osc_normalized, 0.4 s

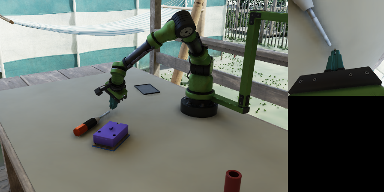R 343 -193 37, -11 -46 -88, 27 -87 42, 2. Camera 923 906 548, -53 -77 -35, -83 56 1

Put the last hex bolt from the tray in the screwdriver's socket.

[0.032, 0.018, -0.021, -0.004, -0.002, 0.059, 0.94]
